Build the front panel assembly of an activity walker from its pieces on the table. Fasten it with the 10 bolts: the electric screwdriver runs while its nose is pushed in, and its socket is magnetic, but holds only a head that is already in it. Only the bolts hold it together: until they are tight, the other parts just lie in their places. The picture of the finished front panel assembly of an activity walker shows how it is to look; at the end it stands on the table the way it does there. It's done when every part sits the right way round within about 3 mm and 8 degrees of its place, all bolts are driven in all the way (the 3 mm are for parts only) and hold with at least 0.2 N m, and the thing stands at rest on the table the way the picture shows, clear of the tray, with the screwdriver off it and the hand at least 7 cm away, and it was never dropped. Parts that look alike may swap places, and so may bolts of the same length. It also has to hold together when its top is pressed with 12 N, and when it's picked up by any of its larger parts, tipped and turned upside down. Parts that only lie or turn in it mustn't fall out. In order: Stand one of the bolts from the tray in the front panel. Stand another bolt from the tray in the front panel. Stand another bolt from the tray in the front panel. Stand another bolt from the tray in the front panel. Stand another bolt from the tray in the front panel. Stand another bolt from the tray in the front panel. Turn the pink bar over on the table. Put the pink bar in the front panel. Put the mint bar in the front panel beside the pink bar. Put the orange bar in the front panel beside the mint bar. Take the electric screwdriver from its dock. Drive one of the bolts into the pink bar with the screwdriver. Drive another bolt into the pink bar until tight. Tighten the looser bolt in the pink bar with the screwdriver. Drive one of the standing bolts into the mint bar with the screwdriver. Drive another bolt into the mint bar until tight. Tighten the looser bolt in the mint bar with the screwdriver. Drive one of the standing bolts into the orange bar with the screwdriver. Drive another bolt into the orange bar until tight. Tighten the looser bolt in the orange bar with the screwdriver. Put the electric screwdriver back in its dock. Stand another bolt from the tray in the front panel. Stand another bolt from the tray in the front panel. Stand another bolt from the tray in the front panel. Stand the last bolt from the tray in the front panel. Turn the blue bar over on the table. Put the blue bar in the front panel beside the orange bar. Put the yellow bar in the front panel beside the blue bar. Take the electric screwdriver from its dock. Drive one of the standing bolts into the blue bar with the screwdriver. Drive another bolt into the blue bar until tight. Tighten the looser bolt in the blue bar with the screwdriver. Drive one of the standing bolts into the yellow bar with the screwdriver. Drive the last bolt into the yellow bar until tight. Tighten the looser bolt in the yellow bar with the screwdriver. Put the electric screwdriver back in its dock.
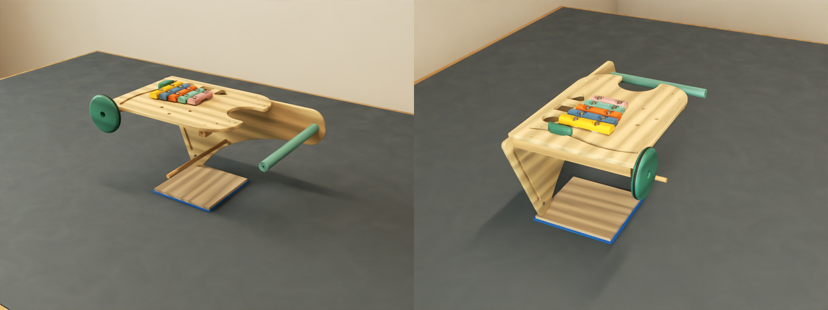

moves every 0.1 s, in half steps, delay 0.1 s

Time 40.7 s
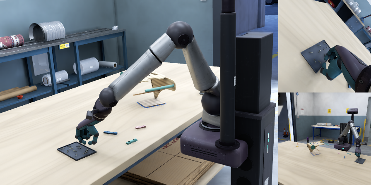C516 R444648580501600500410501543002t518534606i518560608m506544574r490540565l479539559e540542572

R498512494501502502500
R498512494
R498512494
R498510497498502501500
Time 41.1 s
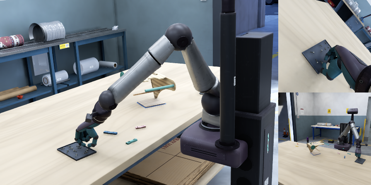C516 R444651579501600500410501544002t518534606i518560608m506544574r490540565l479539559e539543570

R498510497
R498510497
R498512497500502500500
R498510497
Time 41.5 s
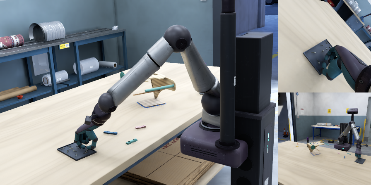C516 R443653578500600499411501545002t518534606i518560608m506544574r490540565l479539559e538545569

R500508500
R500506500
R501506502
R502508499
